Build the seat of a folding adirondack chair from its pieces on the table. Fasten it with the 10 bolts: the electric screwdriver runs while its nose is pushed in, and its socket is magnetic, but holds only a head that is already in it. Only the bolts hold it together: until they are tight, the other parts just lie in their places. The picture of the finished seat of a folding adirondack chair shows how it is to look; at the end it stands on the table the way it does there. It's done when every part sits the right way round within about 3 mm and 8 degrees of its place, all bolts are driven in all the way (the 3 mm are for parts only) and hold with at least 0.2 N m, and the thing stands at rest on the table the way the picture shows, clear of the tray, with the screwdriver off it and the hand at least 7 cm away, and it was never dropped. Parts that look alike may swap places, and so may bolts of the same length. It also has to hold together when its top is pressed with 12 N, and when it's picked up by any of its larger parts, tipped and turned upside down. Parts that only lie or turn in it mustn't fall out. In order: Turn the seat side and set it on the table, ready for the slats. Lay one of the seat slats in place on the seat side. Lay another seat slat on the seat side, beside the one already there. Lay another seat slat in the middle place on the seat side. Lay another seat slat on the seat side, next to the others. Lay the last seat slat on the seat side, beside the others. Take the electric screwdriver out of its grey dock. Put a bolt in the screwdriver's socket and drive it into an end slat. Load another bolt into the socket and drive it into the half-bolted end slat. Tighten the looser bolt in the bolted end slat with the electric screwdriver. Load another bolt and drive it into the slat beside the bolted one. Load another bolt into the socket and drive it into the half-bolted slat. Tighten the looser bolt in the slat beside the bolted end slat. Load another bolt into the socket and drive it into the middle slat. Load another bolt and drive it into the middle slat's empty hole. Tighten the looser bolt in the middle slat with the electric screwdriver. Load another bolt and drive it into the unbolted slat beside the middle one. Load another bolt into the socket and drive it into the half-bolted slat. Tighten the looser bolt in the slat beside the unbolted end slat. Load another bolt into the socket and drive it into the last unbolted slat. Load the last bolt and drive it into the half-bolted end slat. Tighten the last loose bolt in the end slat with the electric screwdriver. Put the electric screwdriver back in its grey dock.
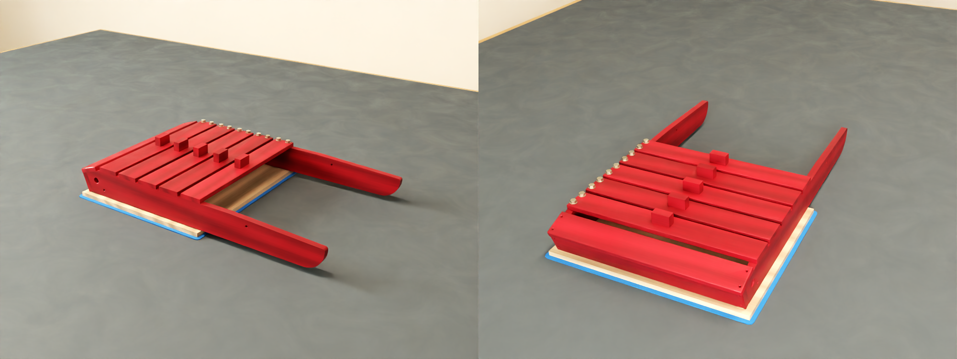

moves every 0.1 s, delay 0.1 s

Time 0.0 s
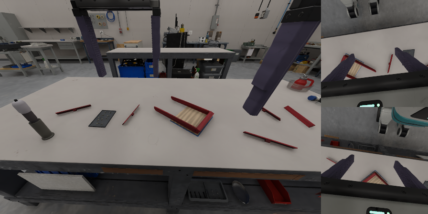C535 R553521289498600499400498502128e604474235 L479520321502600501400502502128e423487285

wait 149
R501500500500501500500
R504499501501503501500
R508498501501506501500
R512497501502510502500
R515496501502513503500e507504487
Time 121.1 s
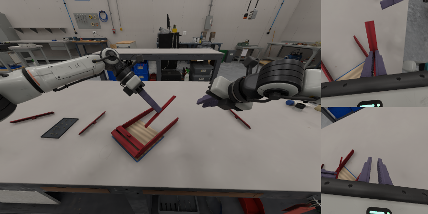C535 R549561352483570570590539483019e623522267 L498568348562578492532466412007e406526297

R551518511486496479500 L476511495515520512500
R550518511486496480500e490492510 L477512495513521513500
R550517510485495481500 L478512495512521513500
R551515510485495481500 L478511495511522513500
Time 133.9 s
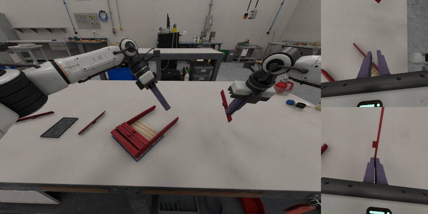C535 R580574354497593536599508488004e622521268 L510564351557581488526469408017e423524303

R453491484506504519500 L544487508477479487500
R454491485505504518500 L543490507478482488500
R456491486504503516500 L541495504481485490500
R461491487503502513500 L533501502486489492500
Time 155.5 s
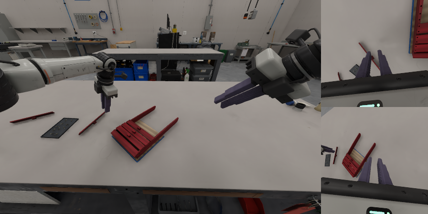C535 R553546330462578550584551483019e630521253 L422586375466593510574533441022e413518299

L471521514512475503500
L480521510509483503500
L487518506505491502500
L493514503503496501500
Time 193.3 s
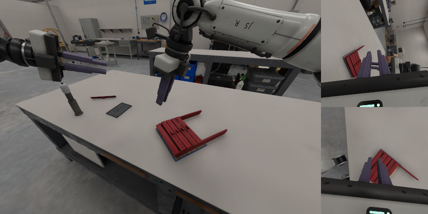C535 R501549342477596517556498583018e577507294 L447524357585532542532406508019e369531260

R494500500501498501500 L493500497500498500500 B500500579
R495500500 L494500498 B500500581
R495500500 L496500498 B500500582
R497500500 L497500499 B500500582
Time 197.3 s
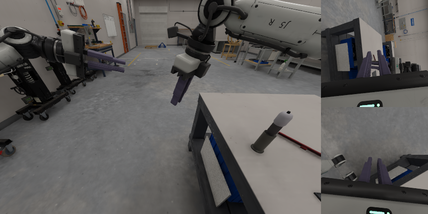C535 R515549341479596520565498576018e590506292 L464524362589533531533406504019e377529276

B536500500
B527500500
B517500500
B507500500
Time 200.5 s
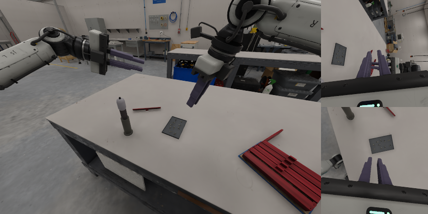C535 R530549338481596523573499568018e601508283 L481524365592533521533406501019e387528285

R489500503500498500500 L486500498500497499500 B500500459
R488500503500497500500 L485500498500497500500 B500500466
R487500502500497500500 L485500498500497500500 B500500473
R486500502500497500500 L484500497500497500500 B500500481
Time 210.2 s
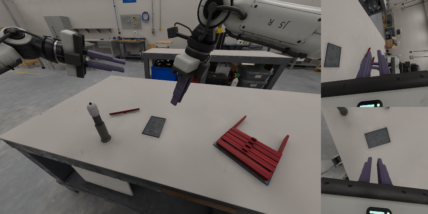C535 R515549341479596520565498576018e589506289 L464524362589532532532406504019e377529273

L500513506506499508500
L501523510510499515500
L501531515515500522500
L500536518518501527500
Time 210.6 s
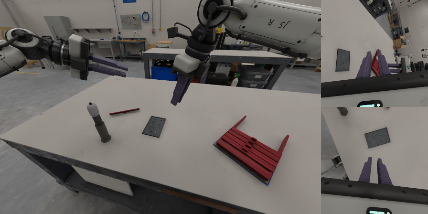C535 R515549341479596520565498576018e589506289 L464532365583543537548413493019e377528274

L500537518518502530500
L499535517517503531500
L499534516515505532500
L498534515513506533500
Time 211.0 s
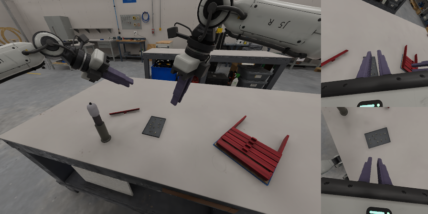C535 R515549341479596520565498576018e589506289 L464547373560564548580448471019e381524278

L497533515511507533500e522483516
L497532514509508533500
L496530513507509534500
L496530513504510534500
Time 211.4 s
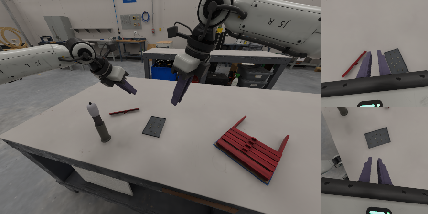C535 R515549341479596520565498576018e589506289 L464561379529579554589498455019e391517286

L496530514502511534500
L495531514500511533500
L494532513497511533500
L493533513495511533500
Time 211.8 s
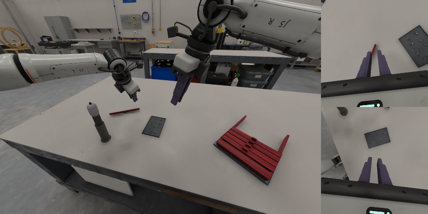C535 R515549341479596520565498576018e589506289 L462575385495585553570541441019e408514295

L492534514493511532500
L491533514492510528500
L491530513493508523500
L491524510495505515500
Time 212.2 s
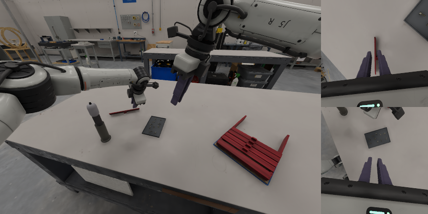C535 R515549341479596520565498576018e589506289 L459588390467582548539558428019e430520303

L493518507497503508500
L495512504
L498507503
hold
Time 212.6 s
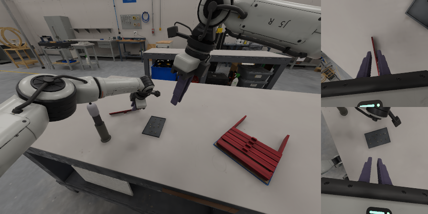C535 R515549341479596520565498576018e589506289 L456597394457578545526559423019e439527305

hold
L500500500
hold
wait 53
L498503502
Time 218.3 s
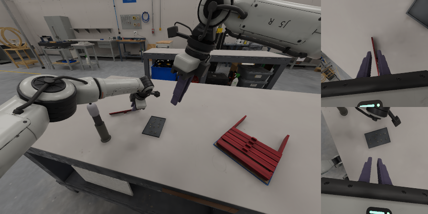C535 R515549341479596520565498576018e589506289 L456598394458578546526559423019e438527305

L496506503500499500500
L495508504
L496508505
L496507504
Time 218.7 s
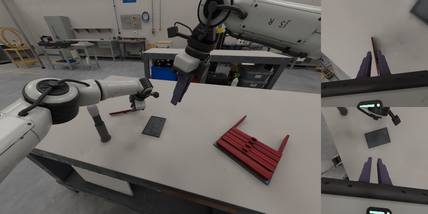C535 R515549341479596520565498576018e589506289 L454600396457578545527559424019e439529305

L497506503
L498503502
hold
hold
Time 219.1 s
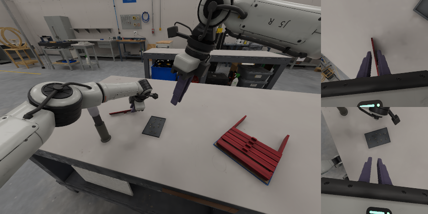C535 R515549341479596520565498576018e589506289 L453602397457578545526559423019e440531306

L500500500500500500481
hold
hold
hold
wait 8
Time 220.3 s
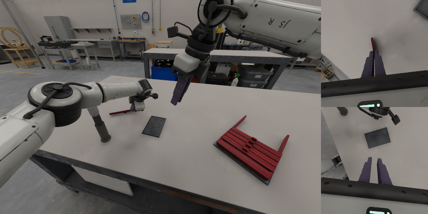C535 R515549341479596520565498576018e589506289 L453602397457578545526559424004e440531306

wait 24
R501501501 L500498500
R504502502498502502500 L500492500500500499500
R510504504496504504500 L502482499501499497500
R518506508494506507500 L506469498501497493500
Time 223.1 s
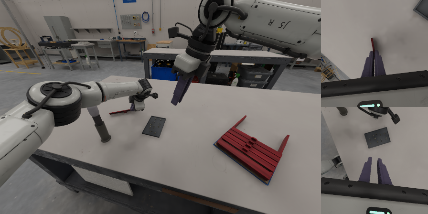C535 R516549341478596519566500575018e590507289 L453601397458578545527559424004e439530305

R524508510491509510500 L511460496500494487500
R528511512488511512500 L517456493499491481500
R530512513485512513505 L524455491499489477500
R530513514484512513500 L529455490498488475500
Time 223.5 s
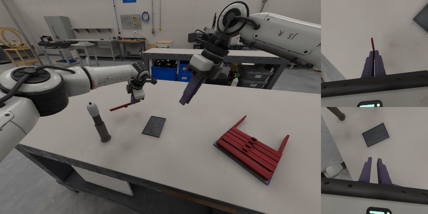C535 R527553346467594510574519565018e597514288 L458584395470585543544552427004e435522304

R529513514483512513500 L533456488497487474500
R529515513483512511497 L535458486495485473500
R526517511484511510500 L538461484493485473500
R519520509486509508500 L543466482491485473500
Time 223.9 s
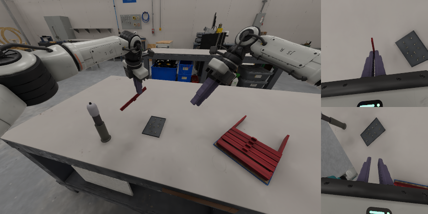C535 R540560352449586494577548541023e600523289 L472564390498594535574525438004e433514302

R511520507488507505500 L546474481488484473500
R501518504493504503500 L549483481486485474500
R496515501497502501500 L551494480485485475500e500505502
R495510499 L550508479484486476500
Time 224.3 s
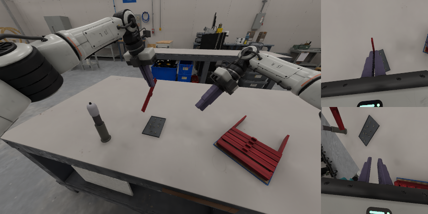C535 R546569355440579485575562523020e597529292 L492552382530593522589482458004e438513302

R496506499500500500500 L547518479483487477500
R497503500 L544528481481488478500
R499501501 L541532483480489480500
L538534483481490482500
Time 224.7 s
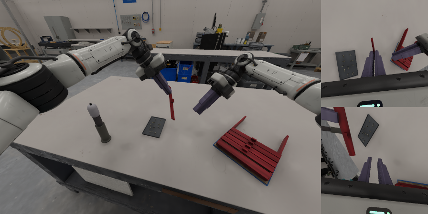C535 R544573355440578484575562522020e597532292 L512560373557582508582444486004e434523304

L534533484483492484500
L527528487486495488500
L521522491490496492500
L514514494494498495500
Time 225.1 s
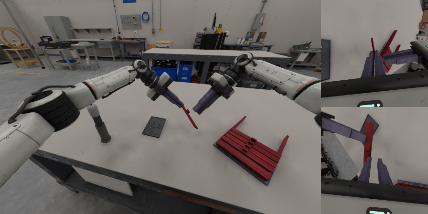C535 R544573355440578485575562522020e597532292 L527575366575566496566426513004e434538306

L507507496
hold
hold
hold
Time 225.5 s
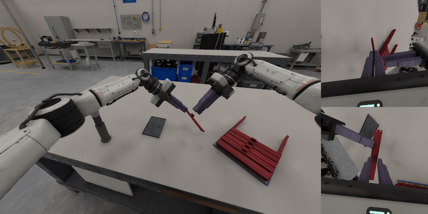C535 R544573355440578485575562522020e597532292 L531579365578562494562424518004e435542306

L500500500
hold
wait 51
R499501499
R496504498
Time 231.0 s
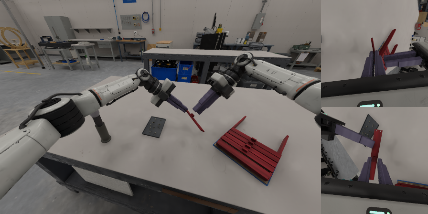C535 R544573355440578485575562522020e597532292 L531579365578563494562424518004e435542306

R494507498500501501500
R493508498
R493508498500500501500
R494507498
